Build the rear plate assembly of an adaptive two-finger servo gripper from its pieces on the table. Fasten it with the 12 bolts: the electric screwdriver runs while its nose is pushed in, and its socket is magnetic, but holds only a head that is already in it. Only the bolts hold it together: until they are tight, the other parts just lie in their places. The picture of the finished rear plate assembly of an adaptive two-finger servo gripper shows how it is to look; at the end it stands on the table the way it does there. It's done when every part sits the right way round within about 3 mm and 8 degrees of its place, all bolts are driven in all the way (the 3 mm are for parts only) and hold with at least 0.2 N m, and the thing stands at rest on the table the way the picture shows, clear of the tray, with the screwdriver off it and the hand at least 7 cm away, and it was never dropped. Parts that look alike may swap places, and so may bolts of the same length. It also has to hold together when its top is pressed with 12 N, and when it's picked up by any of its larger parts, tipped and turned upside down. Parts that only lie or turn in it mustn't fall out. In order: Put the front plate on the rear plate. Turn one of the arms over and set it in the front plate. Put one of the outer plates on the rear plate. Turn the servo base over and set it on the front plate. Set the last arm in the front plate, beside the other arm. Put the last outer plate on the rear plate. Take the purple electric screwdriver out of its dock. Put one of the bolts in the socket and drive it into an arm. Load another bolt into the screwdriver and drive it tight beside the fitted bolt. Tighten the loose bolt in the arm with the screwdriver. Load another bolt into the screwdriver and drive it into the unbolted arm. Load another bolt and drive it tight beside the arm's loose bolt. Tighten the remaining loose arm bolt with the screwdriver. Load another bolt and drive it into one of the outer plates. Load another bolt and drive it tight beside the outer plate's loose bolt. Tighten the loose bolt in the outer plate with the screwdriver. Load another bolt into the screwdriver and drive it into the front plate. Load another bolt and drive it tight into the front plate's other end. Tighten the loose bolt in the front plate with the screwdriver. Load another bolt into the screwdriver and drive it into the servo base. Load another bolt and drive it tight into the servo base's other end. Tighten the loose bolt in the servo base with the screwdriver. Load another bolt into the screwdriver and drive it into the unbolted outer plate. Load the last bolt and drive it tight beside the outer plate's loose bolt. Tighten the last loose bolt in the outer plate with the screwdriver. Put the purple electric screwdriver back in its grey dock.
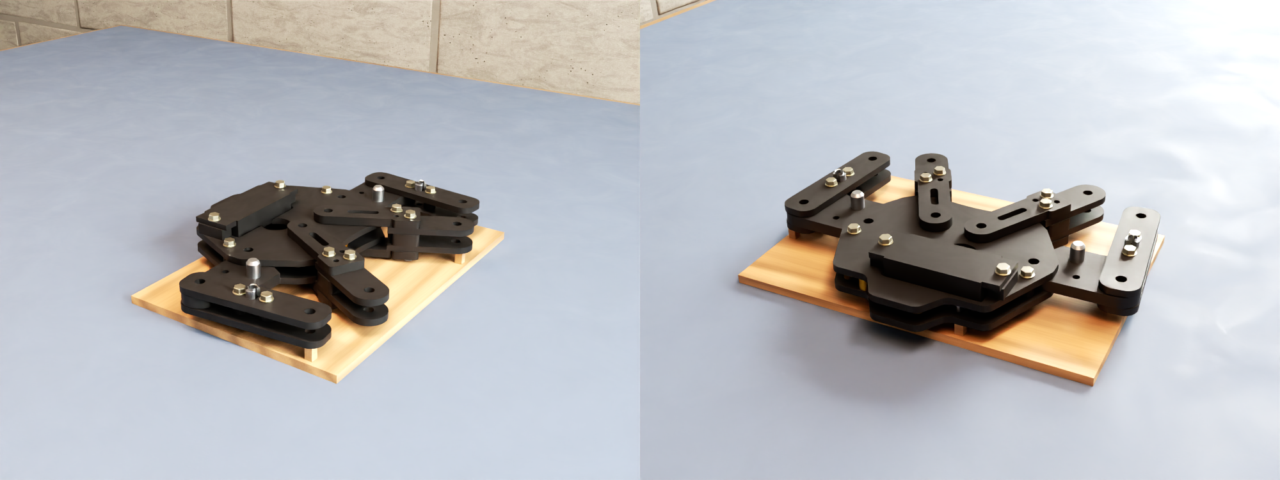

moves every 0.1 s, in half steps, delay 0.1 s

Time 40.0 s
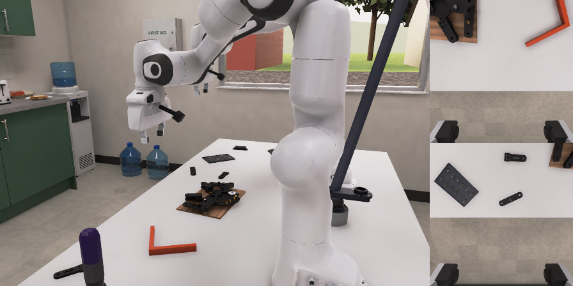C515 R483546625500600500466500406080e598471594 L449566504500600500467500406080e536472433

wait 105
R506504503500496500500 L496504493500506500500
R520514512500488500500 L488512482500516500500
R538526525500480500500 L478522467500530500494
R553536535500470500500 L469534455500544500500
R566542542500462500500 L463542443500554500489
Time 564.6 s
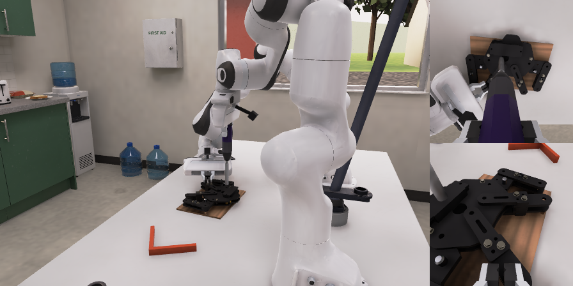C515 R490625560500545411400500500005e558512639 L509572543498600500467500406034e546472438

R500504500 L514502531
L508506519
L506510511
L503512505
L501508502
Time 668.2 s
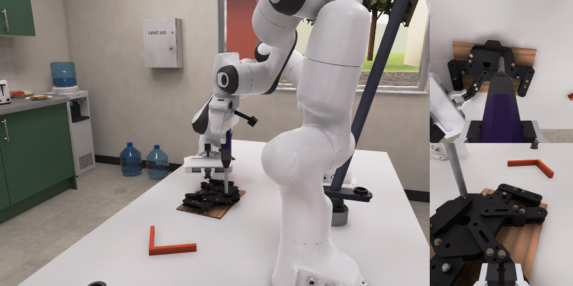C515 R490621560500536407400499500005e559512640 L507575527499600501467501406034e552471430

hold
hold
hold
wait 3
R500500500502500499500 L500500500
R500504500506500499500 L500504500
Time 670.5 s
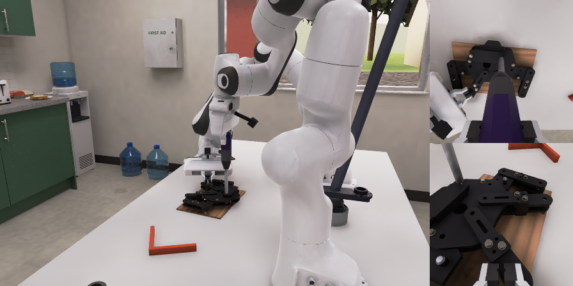C515 R490625560500545411400500500005e557510637 L507576528499600501467500406034e552471430

hold
R500504500
hold
R502506499
hold
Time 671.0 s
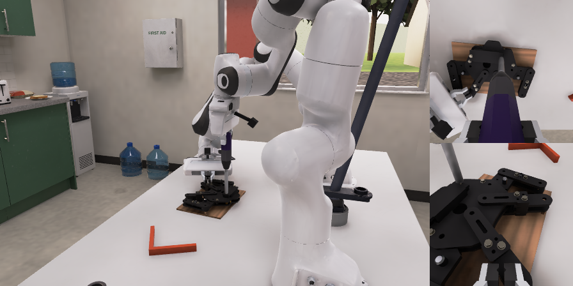C515 R490625560500545411400500499005e557510637 L507576528499600501467500406034e552471430

hold
R500506500
hold
hold
hold
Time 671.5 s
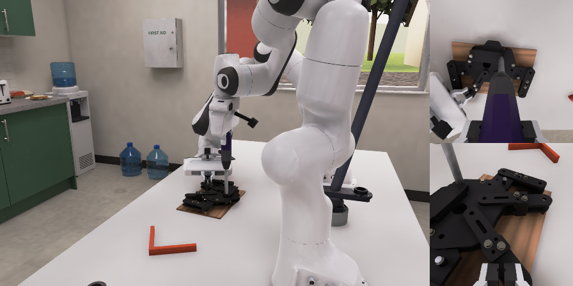C515 R490625560500545411400500499005e557510637 L507576528499600501467500406034e552471430

hold
L499508498
hold
hold
hold
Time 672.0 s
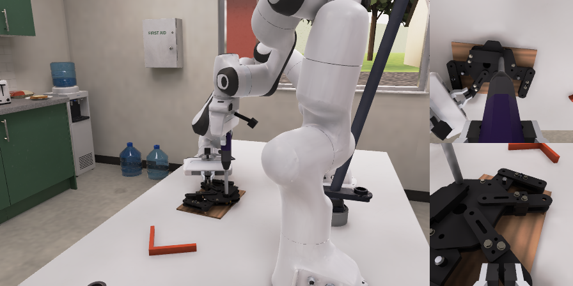C515 R490625560500545411400500499005e557510637 L507576527499600501467501406034e551471431

L500508500
hold
hold
L501506497
hold
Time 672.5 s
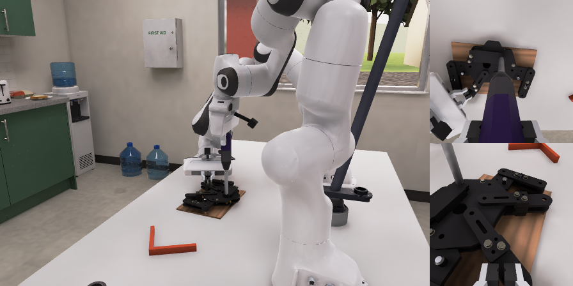C515 R490625560500545411400500499005e557510637 L507576528499600501467500406034e551471431

hold
L500508500
hold
hold
hold
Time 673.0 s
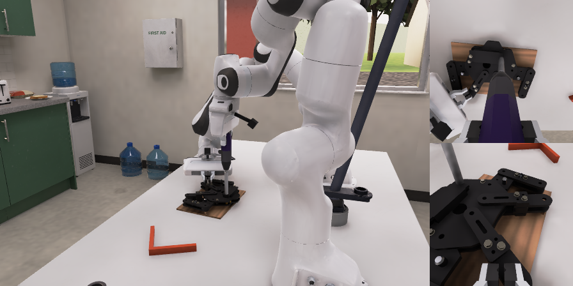C515 R490625560500545411400500499005e557510637 L507576528499600501467500406034e551471431

L501508497
hold
hold
hold
L500508500
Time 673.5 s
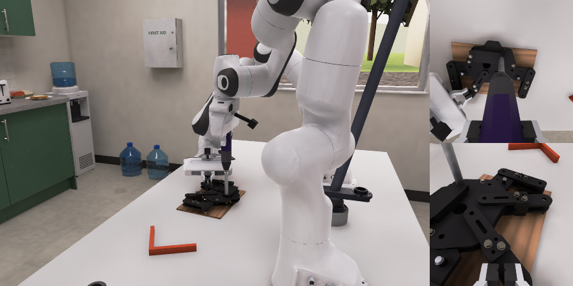C515 R490625560500545411400500499005e557510637 L507577527499600501467501406034e551471431

hold
hold
L501508497
hold
hold
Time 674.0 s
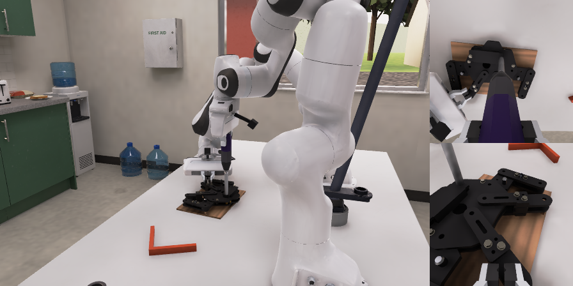C515 R490625560500545411400500499005e557510637 L507577528499600501467500405034e551471431

hold
L499508498
hold
hold
hold
L502508499
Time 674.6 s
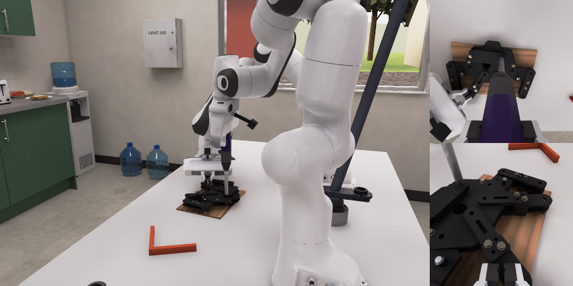C515 R490625560500545411400500499005e557510637 L507577528499600501467501406034e551471431

hold
hold
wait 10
L501504497
L501498497
L502492499
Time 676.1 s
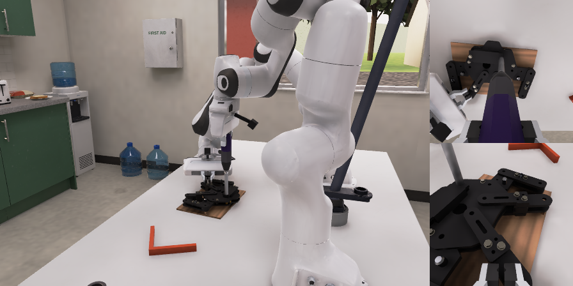C515 R490625560500545411400500499005e557510637 L507577528499600501467500406034e551471431

L500488500
L504480507
L507472517
L516478534
L524488549
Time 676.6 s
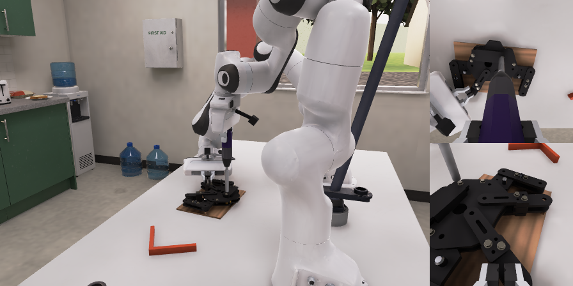C515 R490625560500545411400500499005e557510637 L508573529498600501467500406034e552471430

L526496554
L523496551
L517498541
L514500531
L511502521
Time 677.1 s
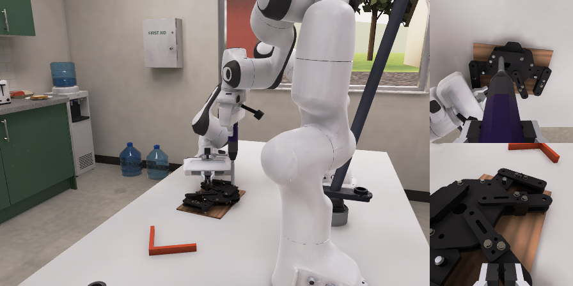C515 R490625560500545411400500499005e557510637 L514572542498600500467500406034e547472437

L509502518
L505506509
L503506505
hold
hold
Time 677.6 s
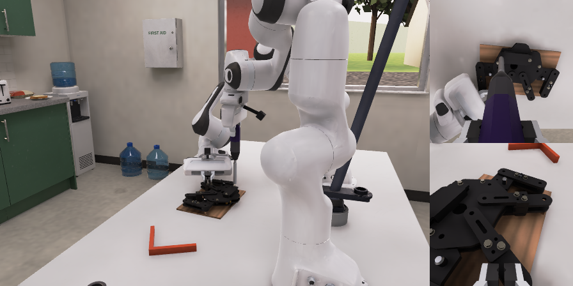C515 R490625560500545411400500499005e557510637 L516573545498600501467500406034e545473441

hold
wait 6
L500502500
L500506500
L499508498
L499506498
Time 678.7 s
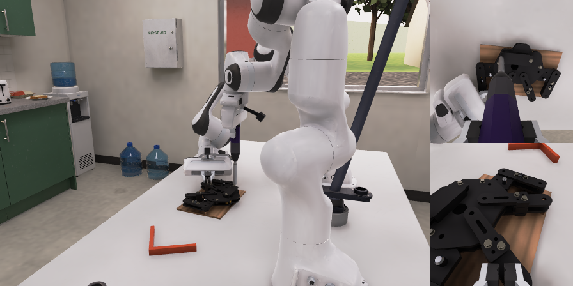C515 R490625560500545411400500499005e557510637 L516574546498600501467500406034e545473441

hold
hold
hold
hold
hold
